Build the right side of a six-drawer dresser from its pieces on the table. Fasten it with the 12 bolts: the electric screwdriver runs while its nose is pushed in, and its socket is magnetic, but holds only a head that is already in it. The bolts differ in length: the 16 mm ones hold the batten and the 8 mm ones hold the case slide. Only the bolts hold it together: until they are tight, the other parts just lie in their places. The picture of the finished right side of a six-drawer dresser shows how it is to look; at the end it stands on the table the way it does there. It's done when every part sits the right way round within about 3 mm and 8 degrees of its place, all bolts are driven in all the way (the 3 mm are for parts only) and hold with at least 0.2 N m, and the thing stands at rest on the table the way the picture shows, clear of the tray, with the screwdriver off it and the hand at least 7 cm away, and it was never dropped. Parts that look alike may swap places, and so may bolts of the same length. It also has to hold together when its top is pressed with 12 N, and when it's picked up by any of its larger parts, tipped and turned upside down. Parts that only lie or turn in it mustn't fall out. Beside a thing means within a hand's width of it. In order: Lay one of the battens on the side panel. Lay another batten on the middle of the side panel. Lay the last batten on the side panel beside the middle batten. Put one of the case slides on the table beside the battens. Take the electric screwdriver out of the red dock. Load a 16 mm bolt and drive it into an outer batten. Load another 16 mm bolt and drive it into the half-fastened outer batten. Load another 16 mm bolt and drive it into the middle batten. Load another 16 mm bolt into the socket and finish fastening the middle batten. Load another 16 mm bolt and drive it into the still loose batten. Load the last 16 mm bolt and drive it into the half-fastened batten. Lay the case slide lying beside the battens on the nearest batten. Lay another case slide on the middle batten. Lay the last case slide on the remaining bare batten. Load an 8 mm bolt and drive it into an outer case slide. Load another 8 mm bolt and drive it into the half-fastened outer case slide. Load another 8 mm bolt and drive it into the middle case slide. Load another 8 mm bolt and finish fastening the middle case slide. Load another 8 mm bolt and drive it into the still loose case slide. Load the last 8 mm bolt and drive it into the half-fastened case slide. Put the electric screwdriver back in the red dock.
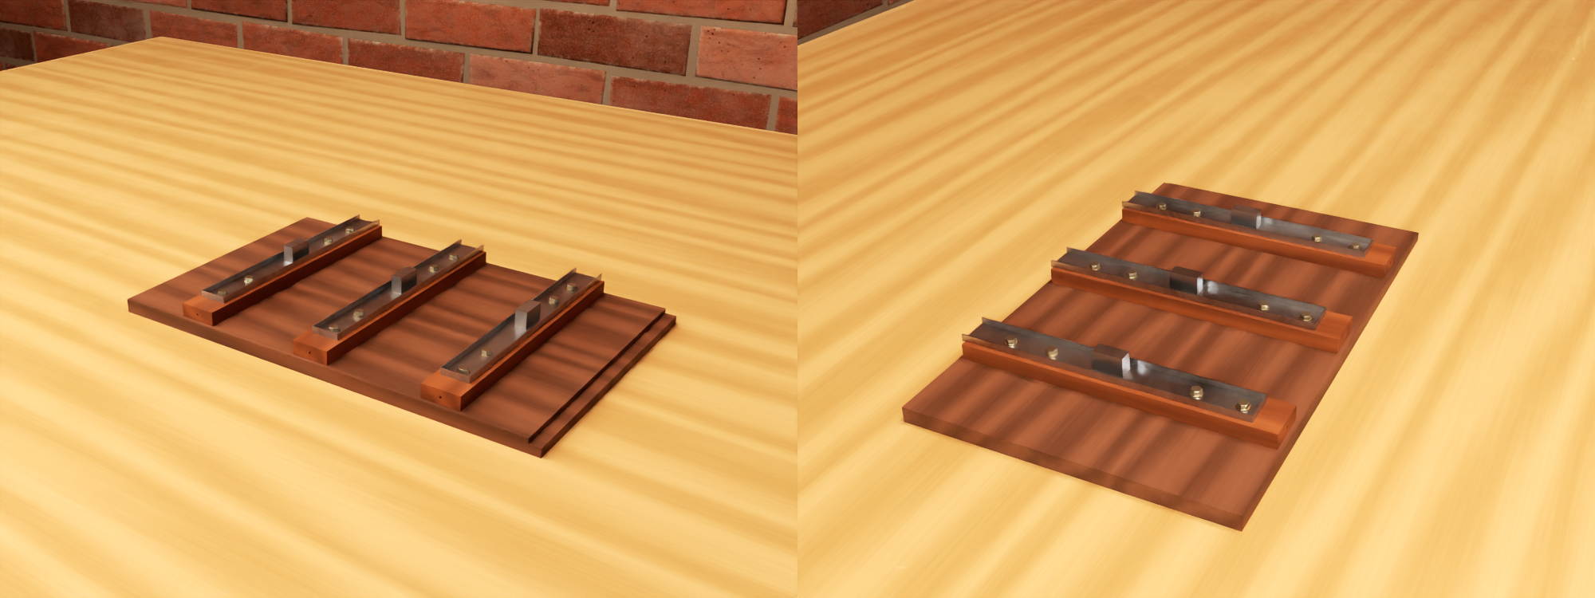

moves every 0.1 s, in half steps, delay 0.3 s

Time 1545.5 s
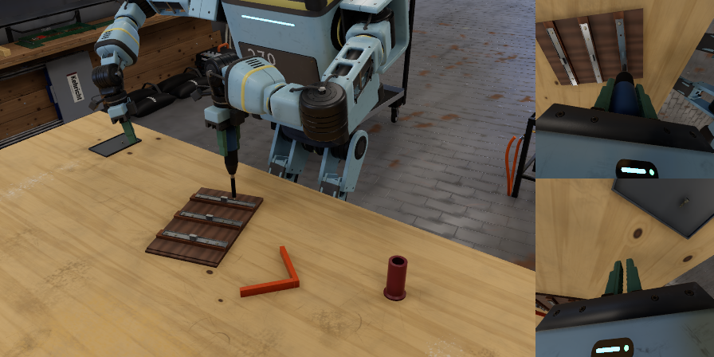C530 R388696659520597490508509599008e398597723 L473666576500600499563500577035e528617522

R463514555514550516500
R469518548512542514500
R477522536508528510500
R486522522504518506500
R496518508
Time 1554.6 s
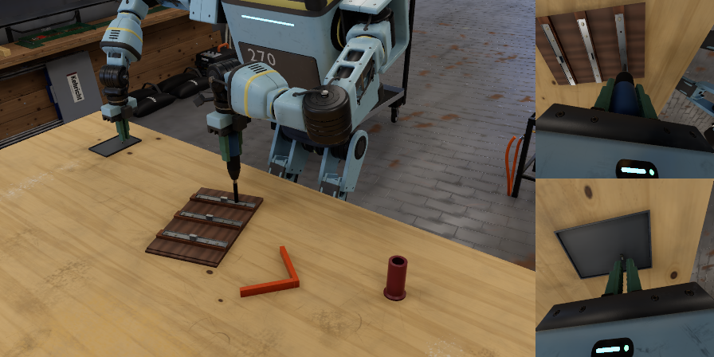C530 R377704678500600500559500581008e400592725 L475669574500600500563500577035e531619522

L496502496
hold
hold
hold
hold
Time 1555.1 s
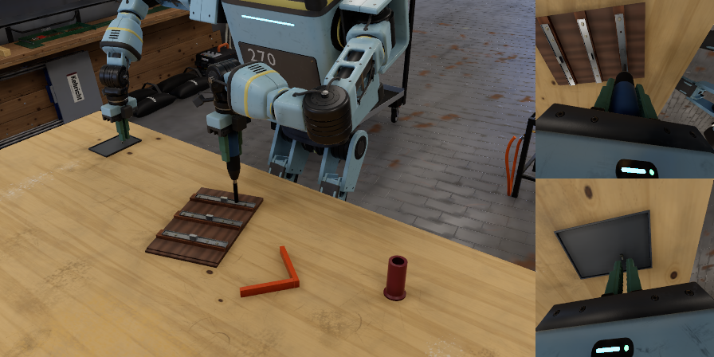C530 R377704678500600500559500581008e400592725 L474670574501600500563499577035e530619522

hold
hold
hold
hold
hold
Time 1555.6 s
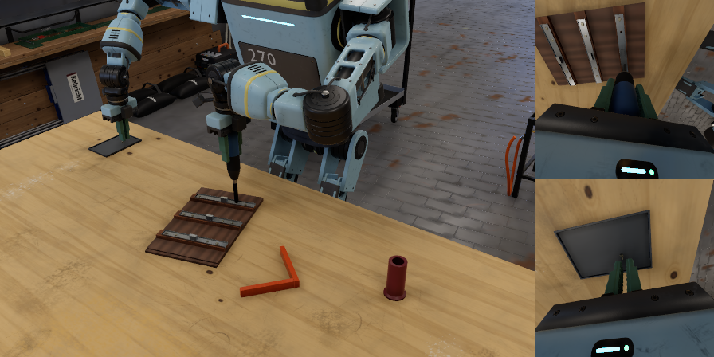C530 R377704678500600500559500581008e400592725 L474670574501600500563499577035e530619522

hold
hold
hold
hold
hold
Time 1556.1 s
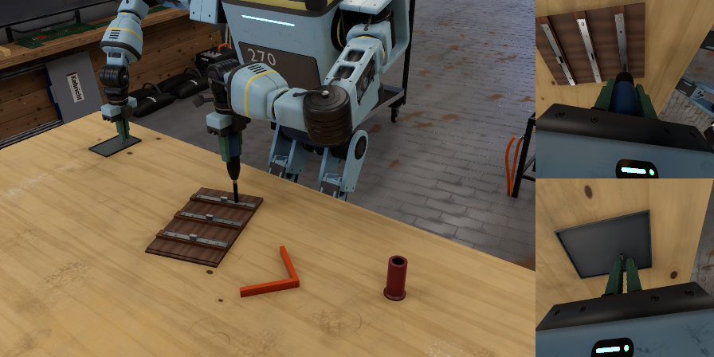C530 R377704678500600500559500581008e400592725 L474670574501600500563499577035e530619522

hold
hold
hold
hold
hold
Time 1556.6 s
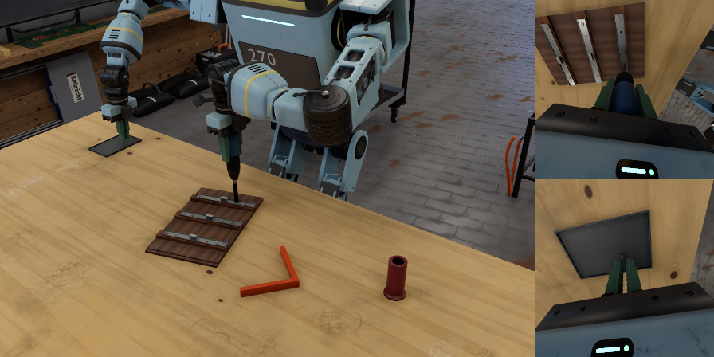C530 R377704678500600500559500581008e400592725 L474670574501600500563499577035e530619522

hold
hold
hold
hold
hold
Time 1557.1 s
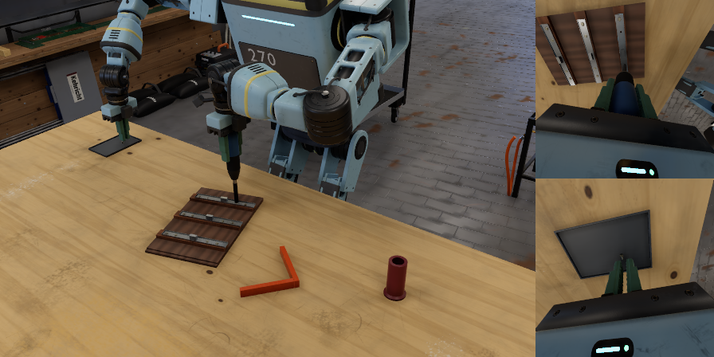C530 R377704678500600500559500581008e400592725 L474670574501600500563499577035e530619522

hold
hold
hold
hold
hold
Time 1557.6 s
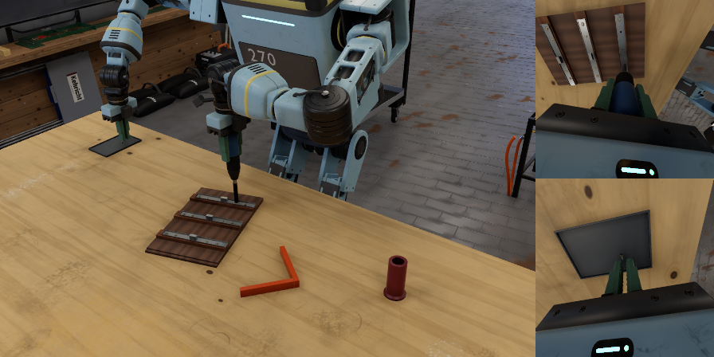C530 R377704678500600500559500581008e400592725 L474670574501600500563499577035e530619522

L500502500
L504500506
L506500508
hold
hold
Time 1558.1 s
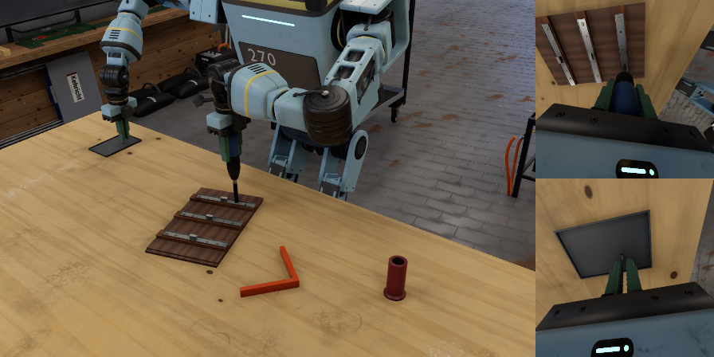C530 R377704678500600500559500581008e400592725 L475670575501600499563500578035e530619522

hold
hold
hold
hold
hold
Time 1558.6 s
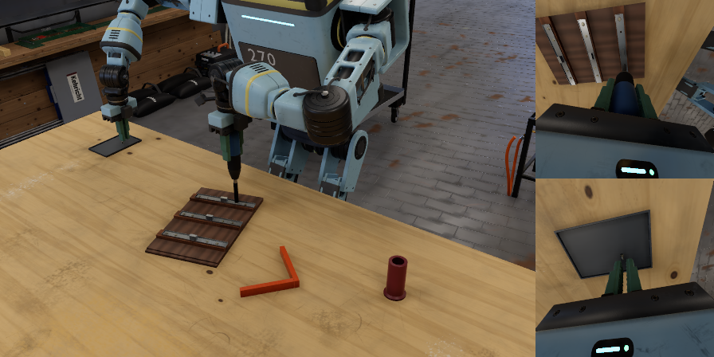C530 R377704678500600500559500581008e400592725 L475670575500600498563502577035e530619522

hold
hold
hold
hold
hold
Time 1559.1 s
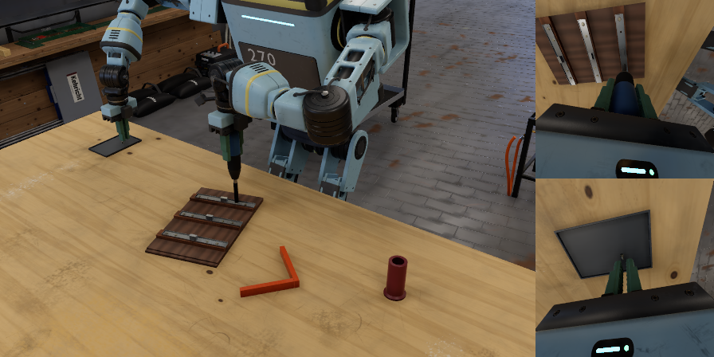C530 R377704678500600500559500581008e400592725 L475670575500600498563502577035e530619522

hold
hold
hold
hold
hold
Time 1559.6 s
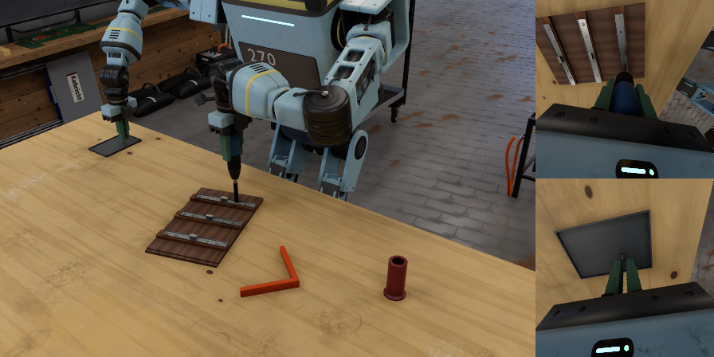C530 R377704678500600500559500581008e400592725 L475670575500600498563502577035e530619522

hold
hold
hold
hold
hold
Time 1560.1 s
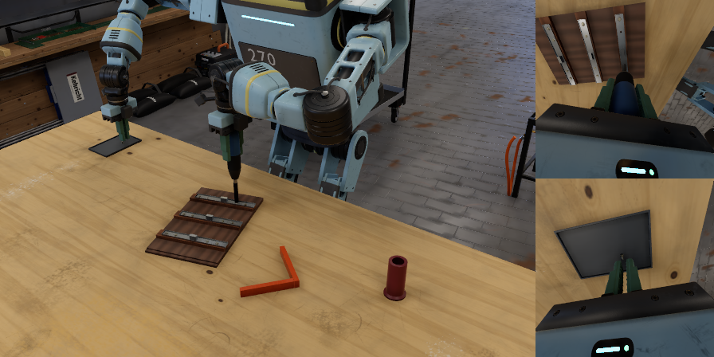C530 R377704678500600500559500581008e400592725 L475670575500600498563502577035e530619522

hold
hold
hold
hold
hold
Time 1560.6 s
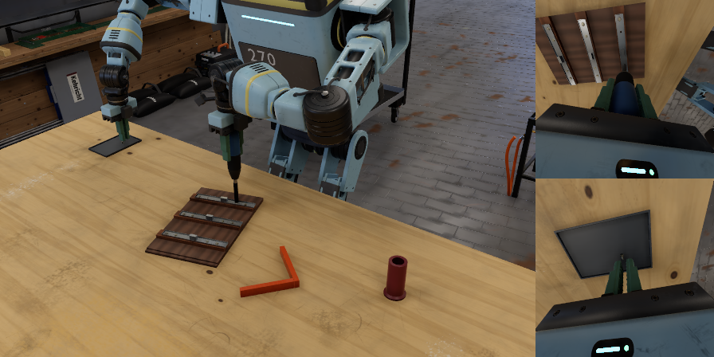C530 R377704678500600500559500581008e400592725 L475670575500600498563502577035e530619522

hold
L500502500
L498500496
L498502496
L500504498
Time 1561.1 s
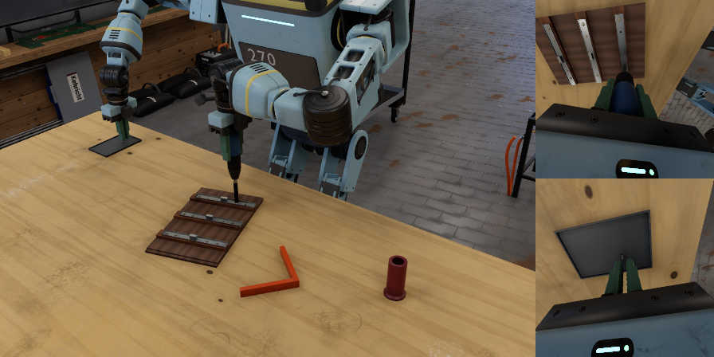C530 R377704678500600500559500581008e400592725 L475670575500600498563501577035e530619522

hold
L500506498
hold
hold
hold
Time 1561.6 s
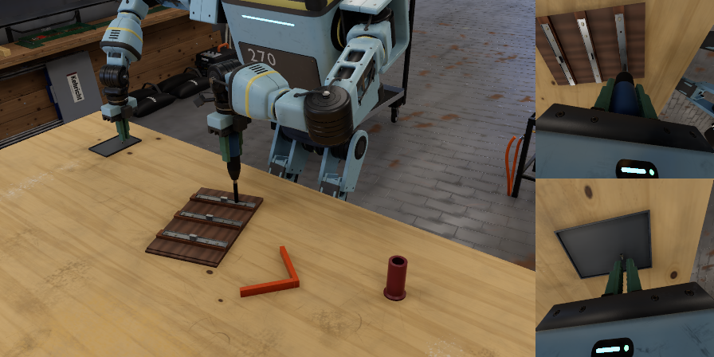C530 R377704678500600500559500581008e400592725 L475670574500600500563500577035e531619522

hold
hold
hold
hold
hold
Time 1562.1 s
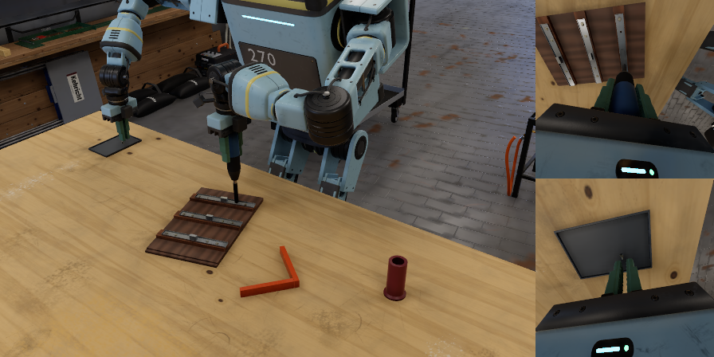C530 R377704678500600500559500581008e400592725 L475670574501600500563500577035e531619522

hold
L500506498
L500508498
hold
hold
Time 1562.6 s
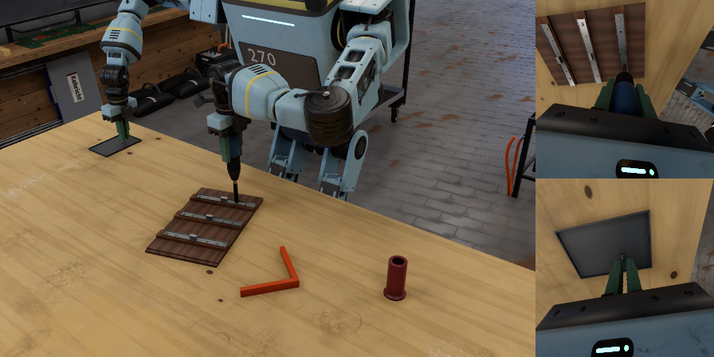C530 R377704678500600500559500581008e400592725 L475670574501600500563500577035e531619522

hold
hold
hold
hold
L500506500
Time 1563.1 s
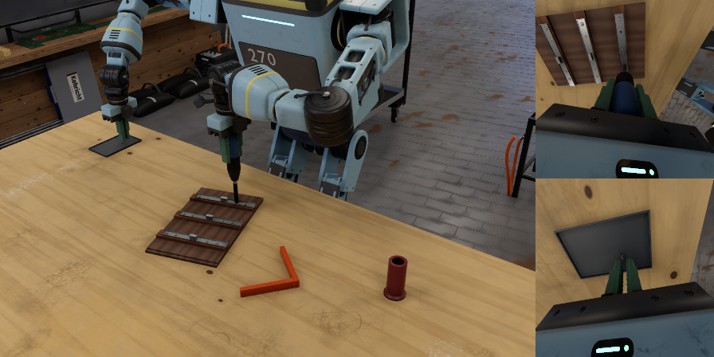C530 R377704678500600500559500581008e400592725 L475670574501600500563499577035e531619522

hold
hold
L500506498
hold
hold
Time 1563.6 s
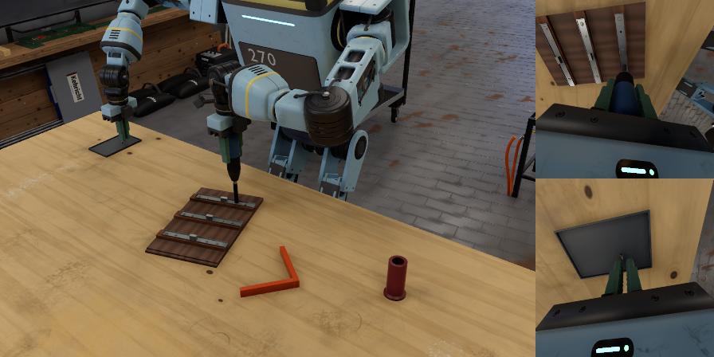C530 R377704678500600500559500581008e400592725 L475671574501600500563500578035e531619522

hold
L500506500
hold
hold
L500506498
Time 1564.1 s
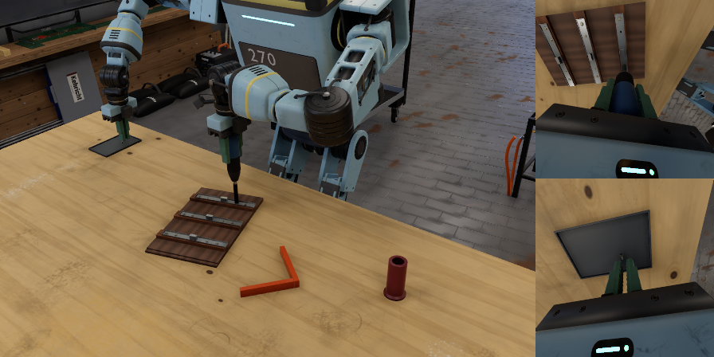C530 R377704678500600500559500581008e400592725 L475671574501600500563500577035e531619522

hold
hold
L500506500
hold
hold
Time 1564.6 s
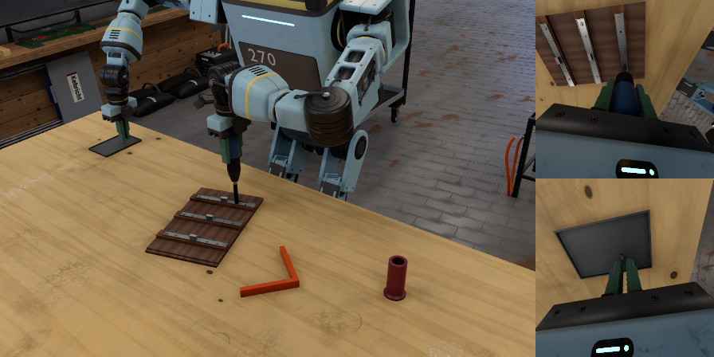C530 R377704678500600500559500581008e400592725 L475671574501600500563499577035e531619522

L500506498
hold
hold
hold
hold
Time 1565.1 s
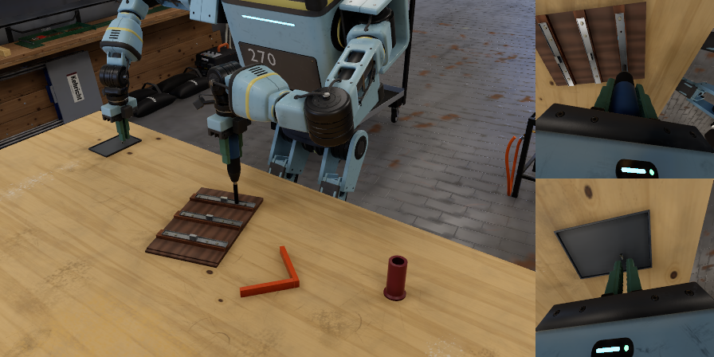C530 R377704678500600500559500581008e400592725 L475671574501600500563500578035e531620522

hold
hold
hold
hold
hold
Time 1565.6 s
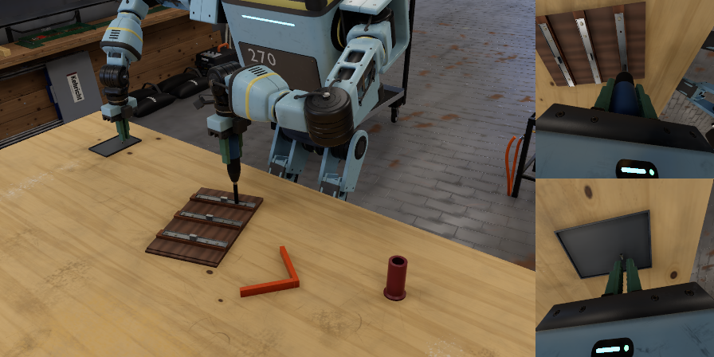C530 R377704678500600500559500581008e400592725 L475671574501600500563499577035e531620522

hold
hold
hold
hold
hold
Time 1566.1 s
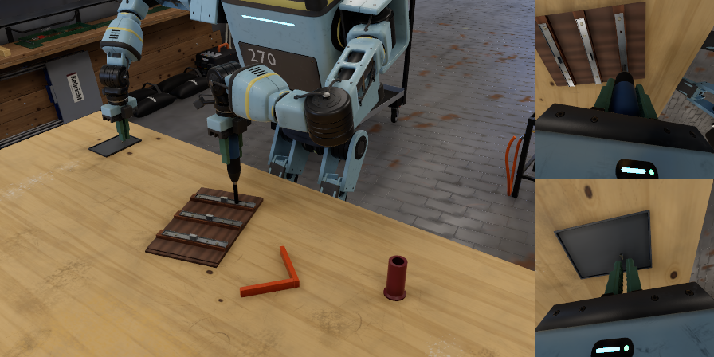C530 R377704678500600500559500581008e400592725 L475671574501600500563499577035e531620522

hold
hold
hold
hold
hold
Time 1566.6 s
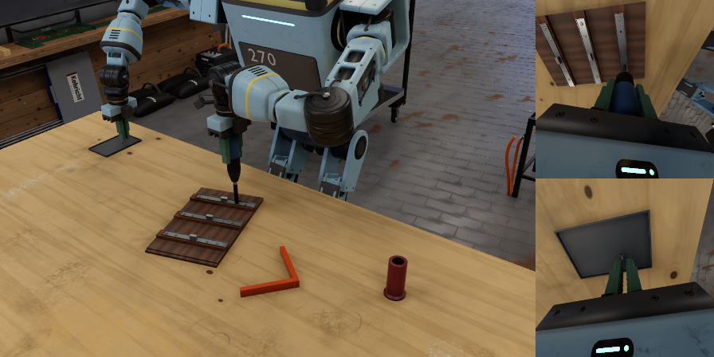C530 R377704678500600500559500581008e400592725 L475671574501600500563499577035e531620522

hold
hold
hold
hold
hold
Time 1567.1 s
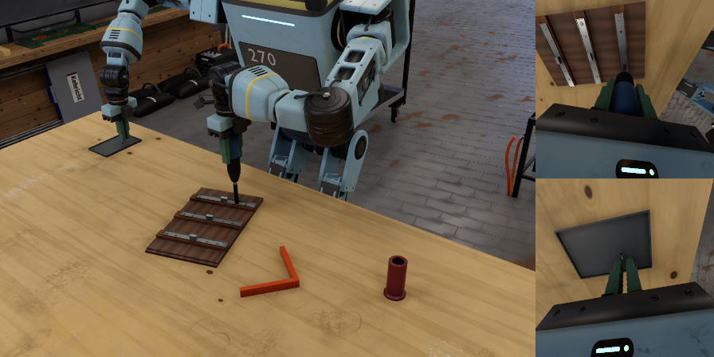C530 R377704678500600500559500581008e400592725 L475671574501600500563499577035e531620522

hold
hold
hold
R498504498500498500500
R498508498500496500500
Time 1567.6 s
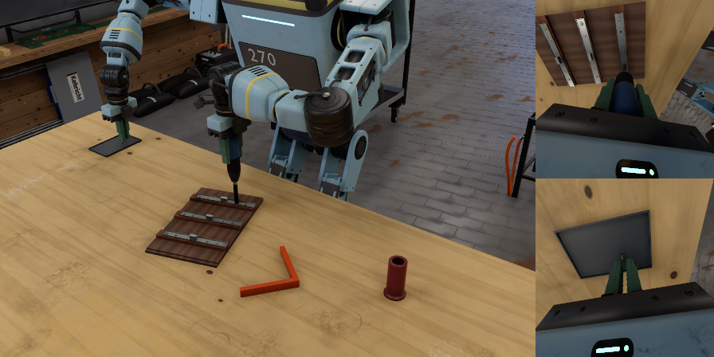C530 R377704678500600500559500581008e400592725 L475671574501600500563499577035e531620522

R500512498500496500500
R500512498
R498512500502498500500
R498510500
R500508500
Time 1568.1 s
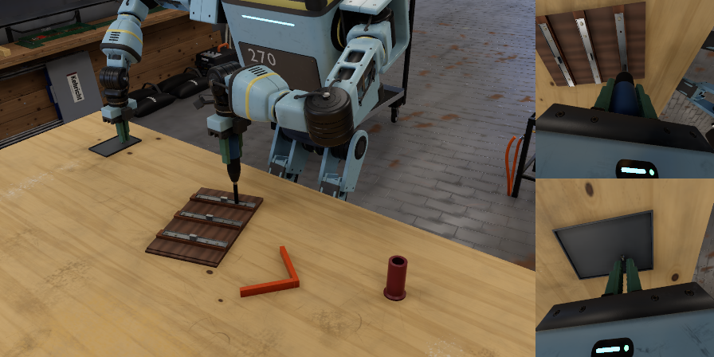C530 R377706677500600500557500582008e400594724 L475671574501600500563499577035e531620522

R500506500
hold
R500502500
hold
hold
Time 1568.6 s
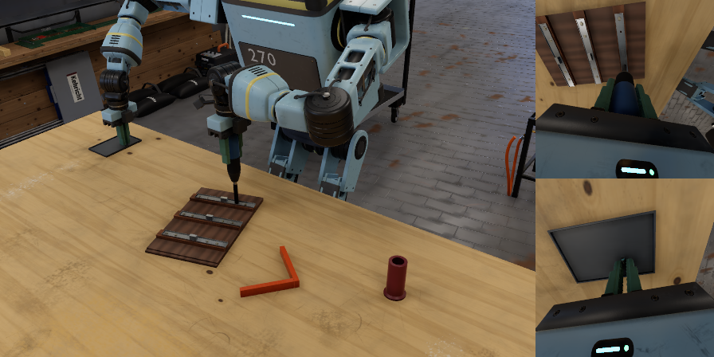C530 R377708677500600501557500582008e399596724 L475671574501600500563499577035e531620522

hold
hold
hold
hold
hold
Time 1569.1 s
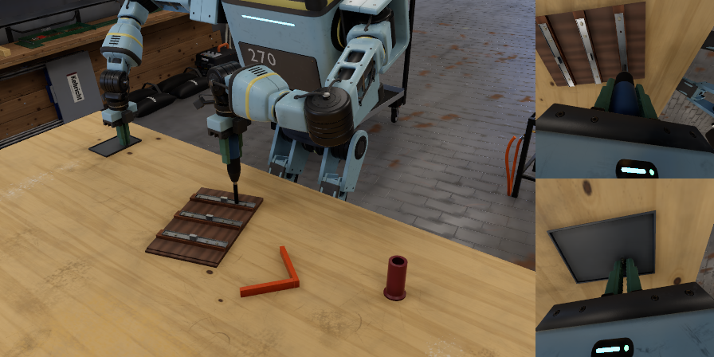C530 R377708677500600501557500582008e399596724 L475671574501600500563499577035e531620522

hold
hold
hold
hold
hold
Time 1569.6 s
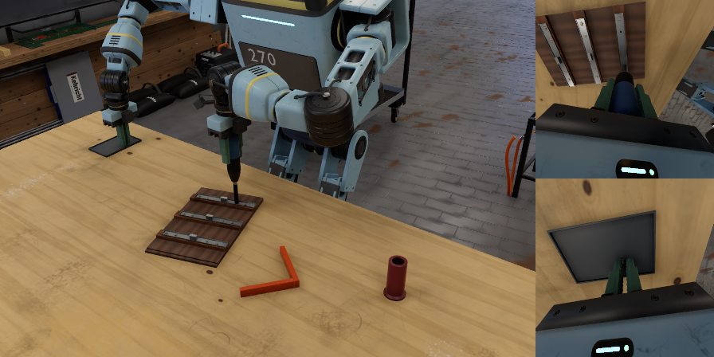C530 R377708677500600501557500582008e399596724 L475671574501600500563499577035e531620522

hold
hold
R500502500
hold
R500502500500500500492
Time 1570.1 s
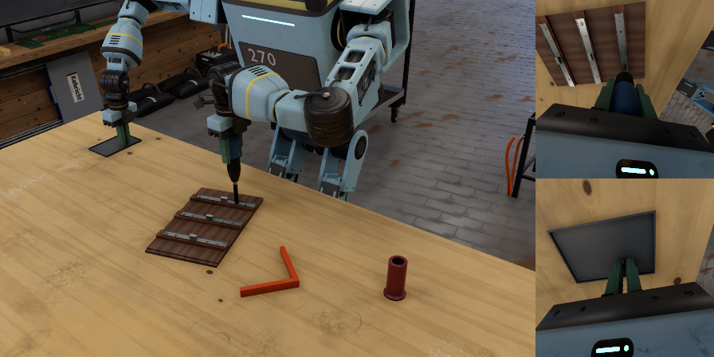C530 R377708677500600501557500582008e399596724 L475671574501600500563499577035e531620522

hold
hold
hold
hold
hold
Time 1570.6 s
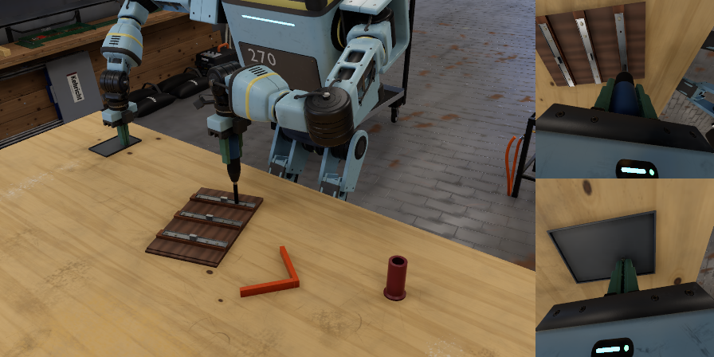C530 R377708677500600500557500582002e399596724 L475671574501600500563499577035e531620522

hold
R500496500
R500492500
R500482498
R500472500
